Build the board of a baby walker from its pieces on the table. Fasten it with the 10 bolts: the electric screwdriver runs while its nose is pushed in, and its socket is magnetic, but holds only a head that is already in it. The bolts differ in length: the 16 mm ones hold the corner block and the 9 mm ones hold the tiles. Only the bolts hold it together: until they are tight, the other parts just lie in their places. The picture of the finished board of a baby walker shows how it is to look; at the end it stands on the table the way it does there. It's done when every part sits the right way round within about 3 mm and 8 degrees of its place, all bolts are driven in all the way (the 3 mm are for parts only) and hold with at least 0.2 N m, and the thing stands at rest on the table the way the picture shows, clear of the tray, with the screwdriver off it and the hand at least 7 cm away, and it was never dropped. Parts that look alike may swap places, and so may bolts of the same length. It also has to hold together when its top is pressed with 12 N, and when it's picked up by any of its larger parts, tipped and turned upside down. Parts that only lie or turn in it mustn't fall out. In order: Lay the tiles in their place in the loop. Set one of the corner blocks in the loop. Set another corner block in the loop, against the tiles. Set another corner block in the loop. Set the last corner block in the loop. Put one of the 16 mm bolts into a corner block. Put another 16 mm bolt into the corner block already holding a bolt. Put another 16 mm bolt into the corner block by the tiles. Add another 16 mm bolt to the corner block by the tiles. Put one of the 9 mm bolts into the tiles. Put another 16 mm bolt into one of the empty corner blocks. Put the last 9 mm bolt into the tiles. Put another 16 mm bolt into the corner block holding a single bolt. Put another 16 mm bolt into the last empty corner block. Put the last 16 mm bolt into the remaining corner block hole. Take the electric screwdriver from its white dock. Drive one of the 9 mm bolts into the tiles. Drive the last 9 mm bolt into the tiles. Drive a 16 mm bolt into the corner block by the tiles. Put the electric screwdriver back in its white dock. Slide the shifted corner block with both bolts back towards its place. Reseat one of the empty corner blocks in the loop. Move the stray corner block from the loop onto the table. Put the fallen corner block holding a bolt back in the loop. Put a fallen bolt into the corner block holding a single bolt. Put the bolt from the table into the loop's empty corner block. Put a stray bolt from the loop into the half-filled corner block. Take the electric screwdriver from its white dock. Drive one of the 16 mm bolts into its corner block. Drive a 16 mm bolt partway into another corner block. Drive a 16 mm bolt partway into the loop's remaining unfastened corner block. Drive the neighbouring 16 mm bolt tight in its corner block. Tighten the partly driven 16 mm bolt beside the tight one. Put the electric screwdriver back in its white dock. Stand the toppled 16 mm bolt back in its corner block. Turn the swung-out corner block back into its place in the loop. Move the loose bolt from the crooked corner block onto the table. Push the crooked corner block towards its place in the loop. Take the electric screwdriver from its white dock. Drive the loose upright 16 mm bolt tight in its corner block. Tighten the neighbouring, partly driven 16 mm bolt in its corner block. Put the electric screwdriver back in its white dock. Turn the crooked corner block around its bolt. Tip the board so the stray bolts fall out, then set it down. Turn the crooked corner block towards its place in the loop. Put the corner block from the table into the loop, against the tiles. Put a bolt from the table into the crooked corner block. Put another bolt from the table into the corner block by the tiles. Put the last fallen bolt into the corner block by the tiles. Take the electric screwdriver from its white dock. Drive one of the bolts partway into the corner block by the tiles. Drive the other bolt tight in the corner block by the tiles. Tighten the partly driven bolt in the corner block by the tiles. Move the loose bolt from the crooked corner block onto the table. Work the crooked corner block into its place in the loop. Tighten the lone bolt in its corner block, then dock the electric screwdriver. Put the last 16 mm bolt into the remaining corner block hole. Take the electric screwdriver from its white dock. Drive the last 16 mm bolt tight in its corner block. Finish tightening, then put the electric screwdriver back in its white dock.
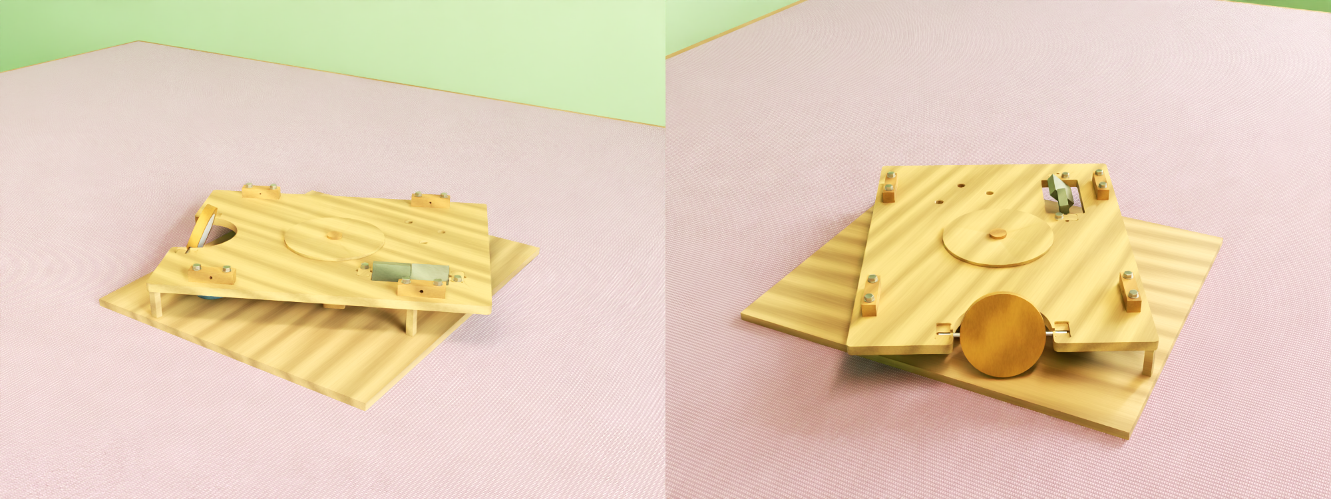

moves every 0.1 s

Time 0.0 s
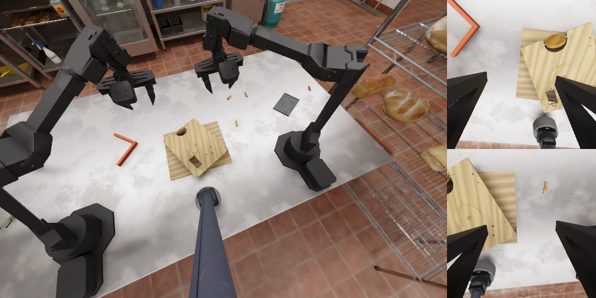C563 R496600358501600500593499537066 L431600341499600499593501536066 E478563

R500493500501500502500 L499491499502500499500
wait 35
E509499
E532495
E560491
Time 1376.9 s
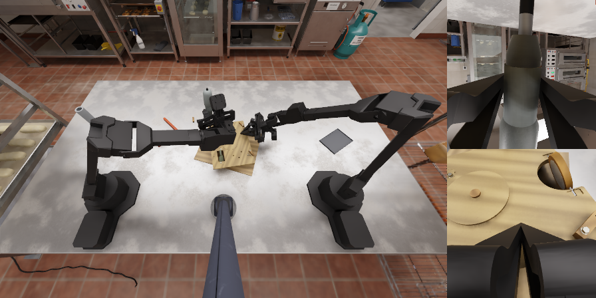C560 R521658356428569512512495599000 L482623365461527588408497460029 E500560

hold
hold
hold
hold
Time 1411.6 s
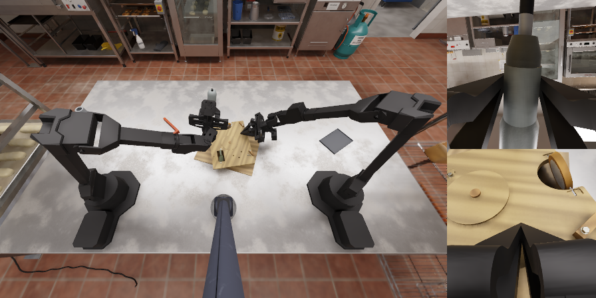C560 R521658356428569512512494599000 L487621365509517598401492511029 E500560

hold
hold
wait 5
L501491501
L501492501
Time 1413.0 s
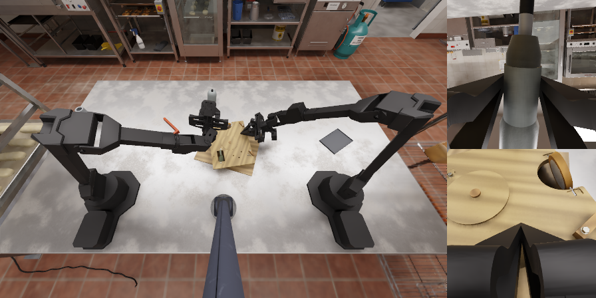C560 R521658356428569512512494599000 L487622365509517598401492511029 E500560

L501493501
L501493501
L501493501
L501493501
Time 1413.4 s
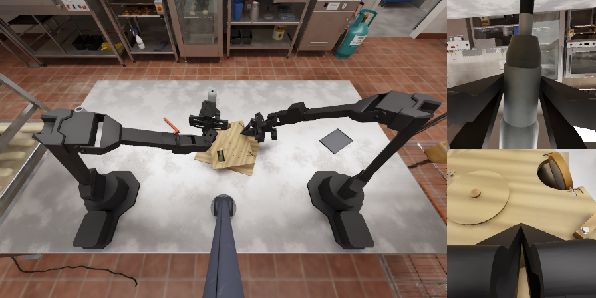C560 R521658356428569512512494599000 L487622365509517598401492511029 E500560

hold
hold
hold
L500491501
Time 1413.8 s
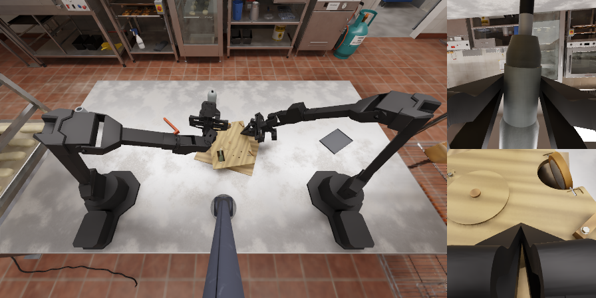C560 R521658356428569512512494599000 L487623365509517598401492511029 E500560

hold
hold
hold
hold
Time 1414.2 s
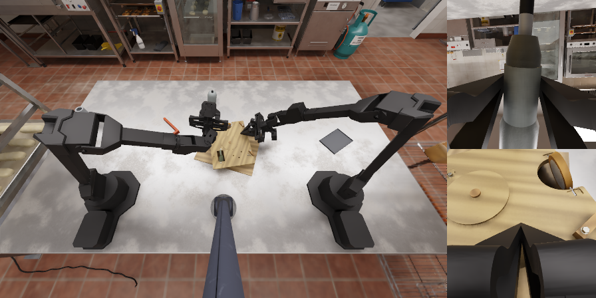C560 R521658356428569512512494599000 L487623365509517598401492511029 E500560

hold
hold
hold
hold
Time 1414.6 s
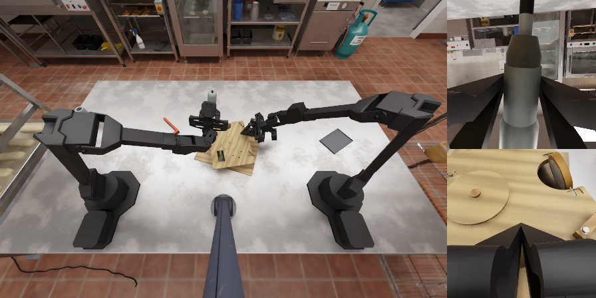C560 R521658356428569512512494599000 L487623365509517598401492511029 E500560

hold
hold
hold
hold
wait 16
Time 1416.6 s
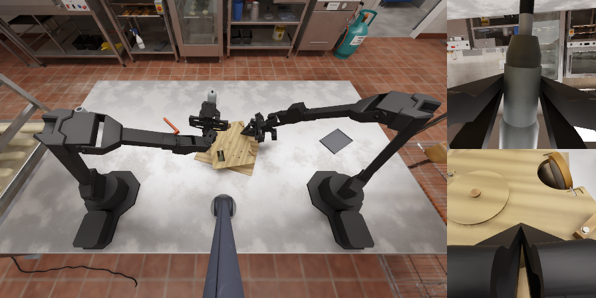C560 R521658356428569512512494599000 L487623365509517598401492511029 E500560

hold
hold
hold
hold
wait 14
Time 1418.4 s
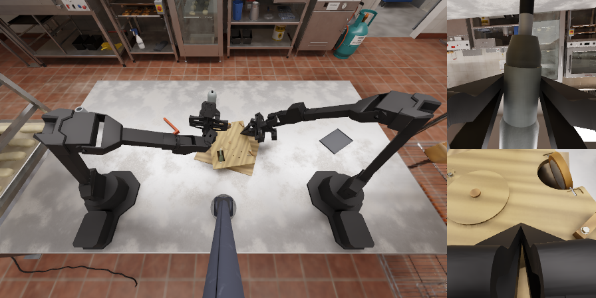C560 R521658356428569512512494599000 L487623365509517598401492511029 E500560

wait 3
L500487501502500498500
L498482501502500496500
L496480501502500494500
L493481501501500491500
L490481502500500490500
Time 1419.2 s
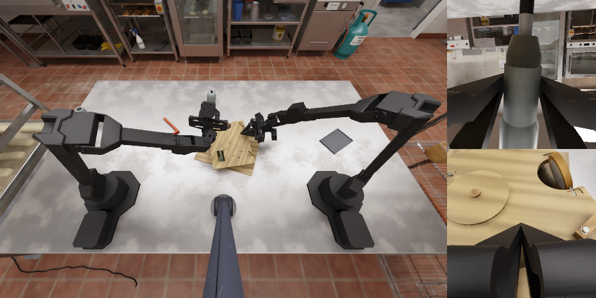C560 R521658356428569512512494599000 L486623365509517598401494510029 E500560

L490482502500501489500
L491483502500501490500
L493483501501501491500
L495487501501500494500
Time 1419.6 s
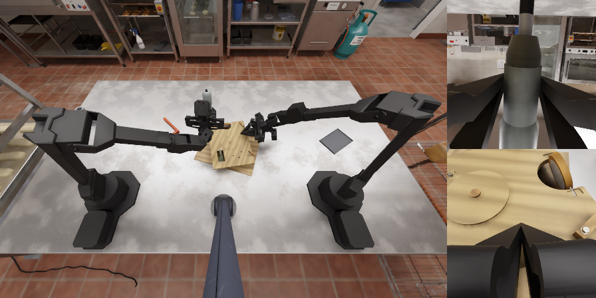C560 R521658356428569512512494599000 L483623366510518598401501510029 E500560

L497495501501500497500
L498500501500500499500
L498503500
L498506500499499500500
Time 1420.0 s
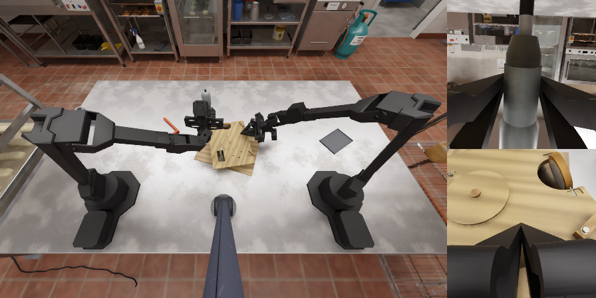C560 R521658356428569512512494599000 L483623366511518598401503511029 E500560

L497508500498499501500
L497509500
hold
L497508500
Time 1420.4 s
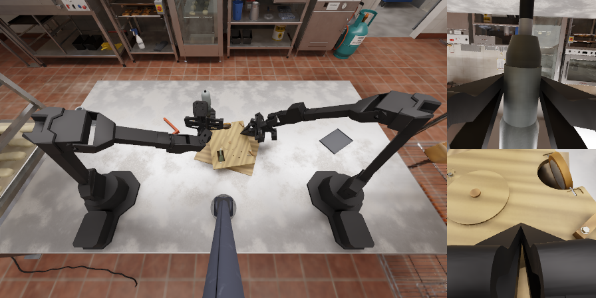C560 R521658356428569512512494599000 L483624366511518598401503510029 E500560

L497508500
hold
hold
L498508500
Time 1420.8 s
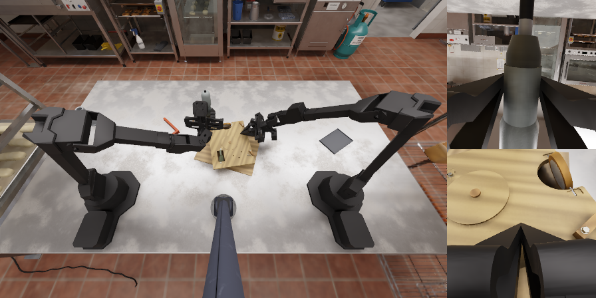C560 R521658356428569512512494599000 L483624366511518598401503510029 E500560

hold
L498508500
L498508500
hold
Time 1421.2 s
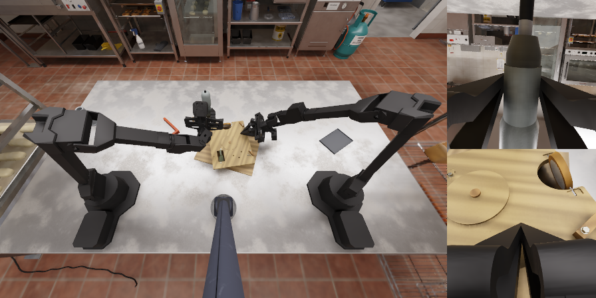C560 R521658356428569512512494599000 L483624366511518598401503510029 E500560

hold
L497508499
hold
hold
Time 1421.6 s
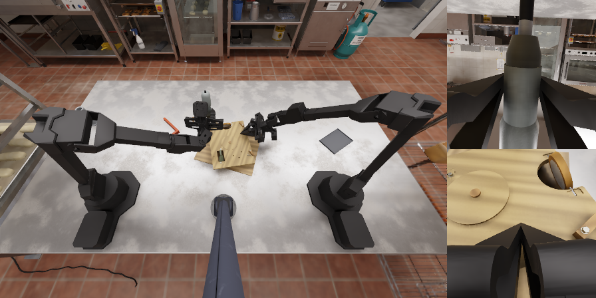C560 R521658356428569512512494599000 L483624366511518598401503510029 E500560

hold
hold
hold
L498508499
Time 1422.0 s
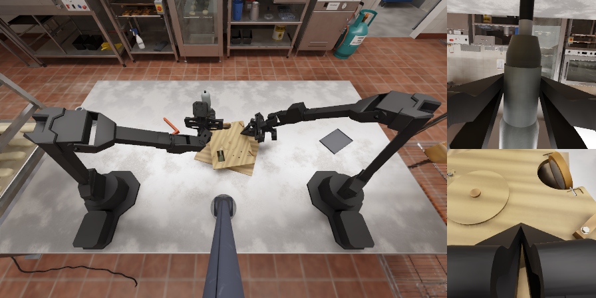C560 R521658356428569512512494599000 L483624366511518598401503510029 E500560

hold
hold
hold
L498507499
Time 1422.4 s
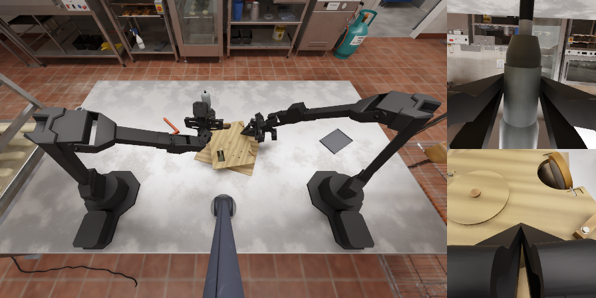C560 R521658356428569512512494599000 L483625366511518598401503510029 E500560

hold
hold
hold
hold
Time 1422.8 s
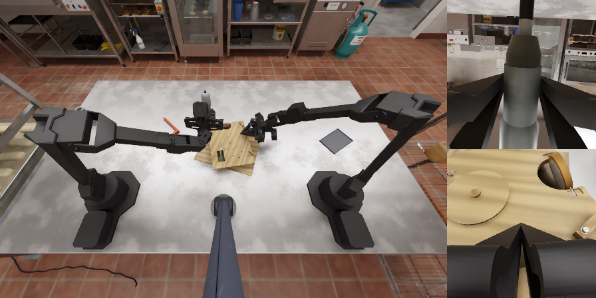C560 R521658356428569512512494599000 L483625366511518598401503510029 E500560

hold
hold
hold
hold
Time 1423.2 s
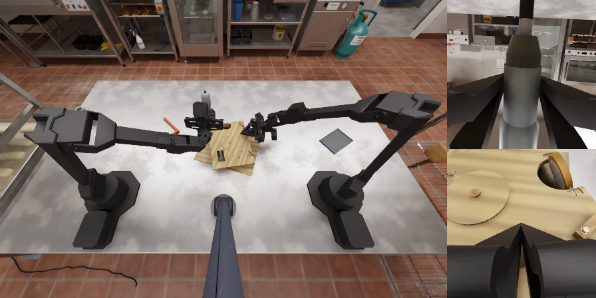C560 R521658356428569512512494599000 L482625366511518598401503510029 E500560

hold
L499506499498500501500
L498507499
L498508499
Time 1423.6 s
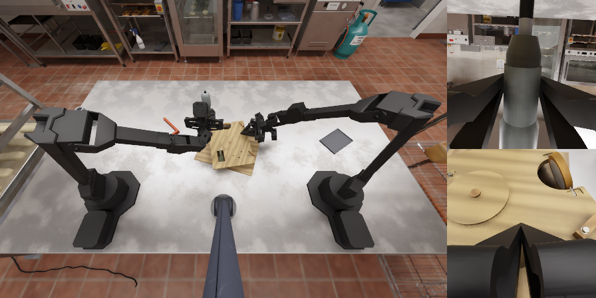C560 R521658356428569512512494599000 L482625366511518598401503510029 E500560

hold
L498508500
hold
L499508500
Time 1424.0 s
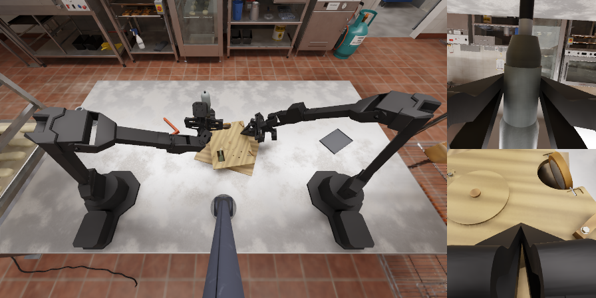C560 R521658356428569512512494599000 L482625366511518598401504510029 E500560

hold
hold
L498507500
hold
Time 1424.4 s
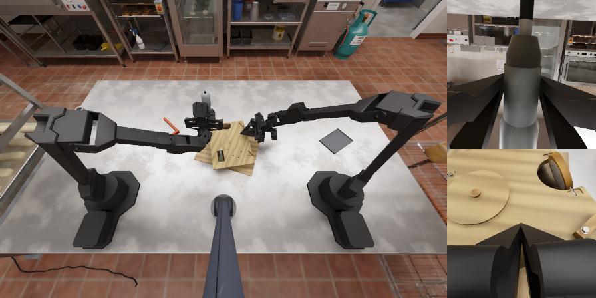C560 R521658356428569512512494599000 L482625366511518598401504510029 E500560

hold
L497507500
hold
L498507500499499502500
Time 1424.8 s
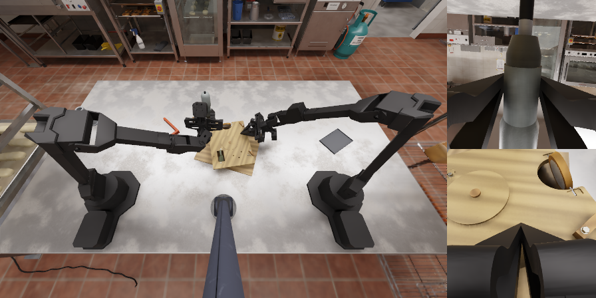C560 R521658356428569512512494599000 L482625366511519598401504510029 E500560

hold
hold
hold
hold
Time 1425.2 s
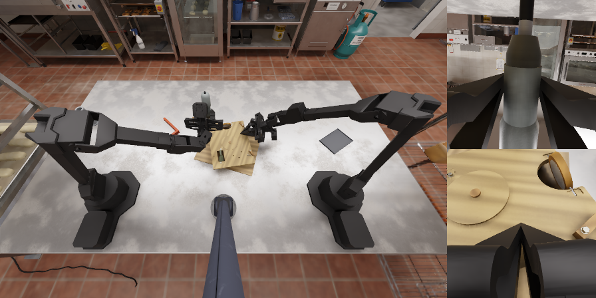C560 R521658356428569512512494599000 L482625366511518598401504510029 E500560

hold
hold
hold
hold
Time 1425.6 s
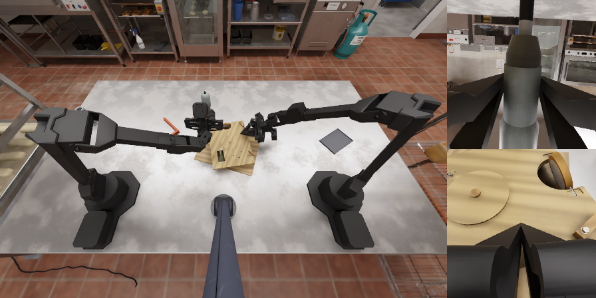C560 R521658356428569512512494599000 L482625366511518598401504510029 E500560

hold
hold
hold
hold
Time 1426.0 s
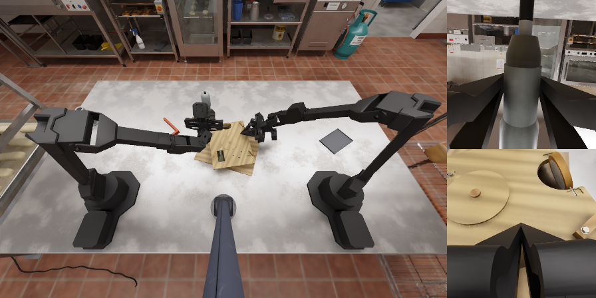C560 R521658356428569512512494599000 L482625366511518598401504510029 E500560

hold
hold
hold
hold
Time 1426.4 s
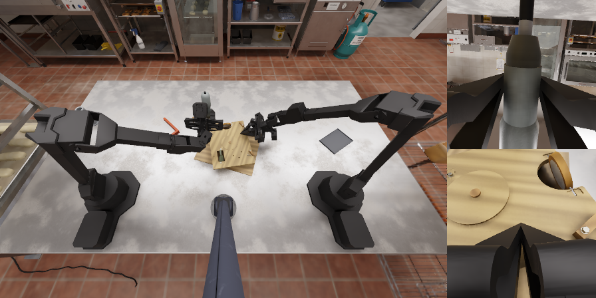C560 R521658356428569512512494599000 L482625366511518598401504510029 E500560

hold
hold
hold
hold
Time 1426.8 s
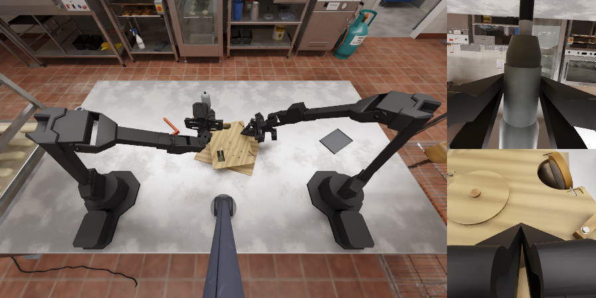C560 R521658356428569512512494599000 L482625366511518598401504510029 E500560

hold
hold
L498504500499499501500
L500490500500500498500
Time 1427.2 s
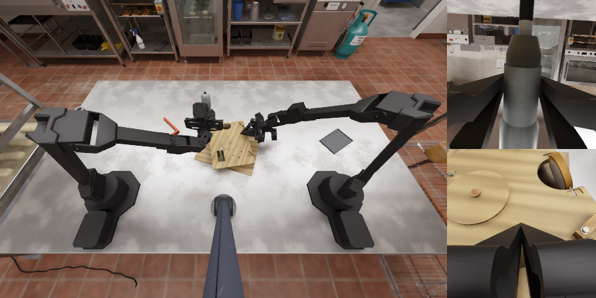C560 R521658356428569512512494599000 L482625366511518598401504510029 E500560

L501476499502500495500
L502469499503501494500
L503469500
L503466500504501494500
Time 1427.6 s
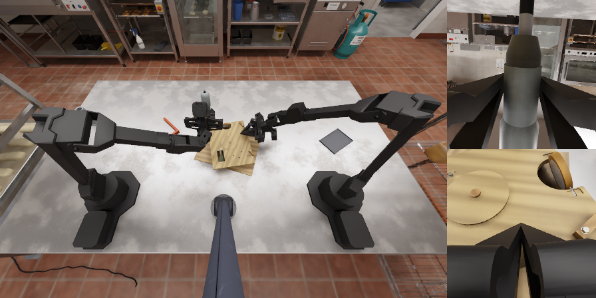C560 R521658356428569512512494599000 L482624366511518598401504510029 E500560

L503463500
L503459500
L502458500
L501461500503500495500
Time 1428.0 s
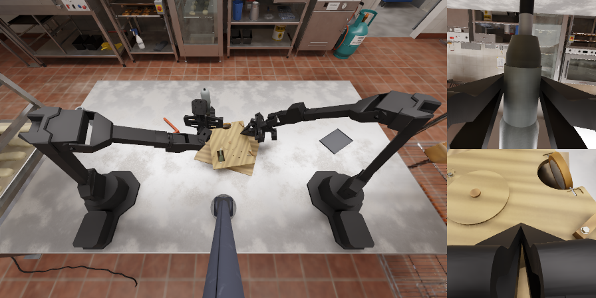C560 R521658356428569512512494599000 L483621366511517598401504511029 E500560

L501464500502499495500
L502466500502496496500
L503468500503491496500
L503469500504487496500
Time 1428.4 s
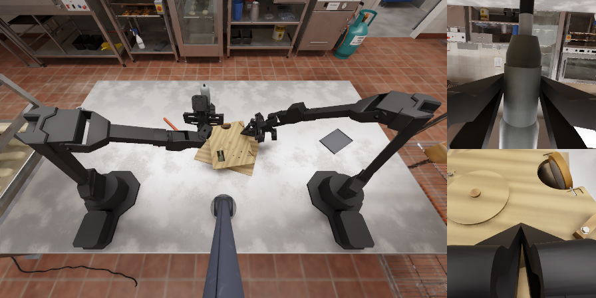C560 R521658356428569512512494599000 L482616366507517598400504507029 E500560

L504476498504484497500
L503482496503483498500
L502483494502484498500
L500485492502485497500
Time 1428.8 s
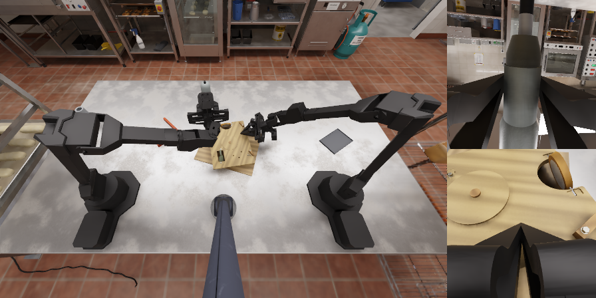C560 R521658356428569512512494599000 L483613366490515598401504489029 E500560

L500486491501486497500
L500488490501487498500
L500489490500489498500
L500493490500491498500
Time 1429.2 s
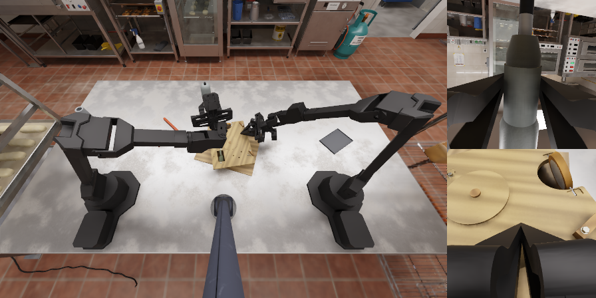C560 R521658356428569512512494599000 L482612363475516596403503475029 E500560

L499497492500493497500
L500502494500495498500
L501504496
L502501498501499499500
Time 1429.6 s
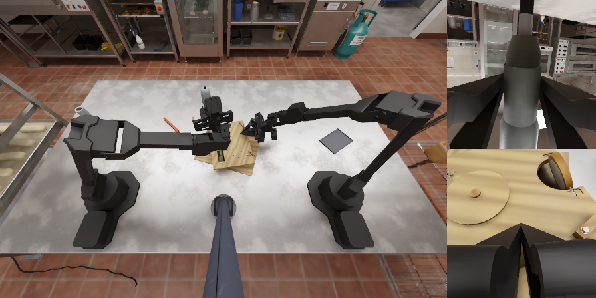C560 R521658356428569512512494599000 L482616361469518593405502468029 E500560

L502496499
hold
hold
hold
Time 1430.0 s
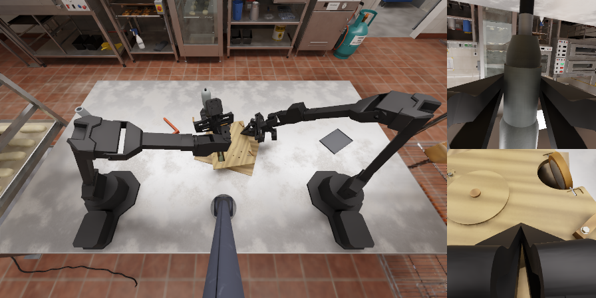C560 R521658356428569512512494599000 L482617361469518593405502468029 E500560

hold
hold
hold
hold
